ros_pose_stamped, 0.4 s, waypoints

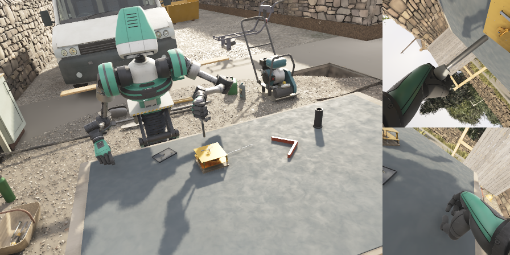R 441 -272 791, 12 18 -98, 98 11 14, 3, tips 18 34 106, 19 60 108, 6 43 74, -10 40 66, -22 39 59. L 626 217 1021, 91 41 -2, -41 91 6, 0, tips 35 -65 102, 20 -38 68, 5 -37 68, -9 -32 64, -22 -31 61. Base. Camera 1677 -82 1563, -86 17 -47, 26 95 -14
right_pose: {position: {x: 0.4405, y: -0.2724, z: 0.7910}, orientation: {x: -0.657, y: -0.746, z: -0.106, w: 0.014}}
right_gripper: {position: 0.0026}
right_thumb: {thumb_x: 0.0179, thumb_y: 0.0342, thumb_z: 0.1063}
right_index: {index_x: 0.0186, index_y: 0.0602, index_z: 0.1077}
right_middle: {middle_x: 0.0061, middle_y: 0.0434, middle_z: 0.0742}
right_ring: {ring_x: -0.0097, ring_y: 0.0404, ring_z: 0.0659}
right_little: {little_x: -0.0215, little_y: 0.0395, little_z: 0.0590}
left_pose: {position: {x: 0.6265, y: 0.2169, z: 1.0206}, orientation: {x: -0.128, y: 0.704, z: 0.169, w: 0.678}}
left_gripper: {position: 0.0000}
left_thumb: {thumb_x: 0.0351, thumb_y: -0.0653, thumb_z: 0.1020}
left_index: {index_x: 0.0199, index_y: -0.0379, index_z: 0.0684}
left_middle: {middle_x: 0.0051, middle_y: -0.0365, middle_z: 0.0681}
left_ring: {ring_x: -0.0094, ring_y: -0.0318, ring_z: 0.0636}
left_little: {little_x: -0.0217, little_y: -0.0307, little_z: 0.0611}
base: {forward: 0.0000, left: 0.0000, turn_left: 0.000}

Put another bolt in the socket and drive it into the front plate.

right_pose: {position: {x: 0.4404, y: -0.2725, z: 0.7911}, orientation: {x: -0.657, y: -0.746, z: -0.106, w: 0.014}}
right_gripper: {position: 0.0027}
right_thumb: {thumb_x: 0.0179, thumb_y: 0.0340, thumb_z: 0.1064}
right_index: {index_x: 0.0185, index_y: 0.0603, index_z: 0.1077}
right_middle: {middle_x: 0.0060, middle_y: 0.0433, middle_z: 0.0740}
right_ring: {ring_x: -0.0097, ring_y: 0.0401, ring_z: 0.0657}
right_little: {little_x: -0.0213, little_y: 0.0395, little_z: 0.0587}
left_pose: {position: {x: 0.6276, y: 0.3132, z: 1.0289}, orientation: {x: -0.186, y: 0.692, z: 0.227, w: 0.659}}
left_thumb: {thumb_x: 0.0334, thumb_y: -0.0703, thumb_z: 0.0988}
left_index: {index_x: 0.0219, index_y: -0.0439, index_z: 0.0564}
left_middle: {middle_x: 0.0054, middle_y: -0.0426, middle_z: 0.0571}
left_ring: {ring_x: -0.0106, ring_y: -0.0411, ring_z: 0.0540}
left_little: {little_x: -0.0227, little_y: -0.0417, little_z: 0.0481}
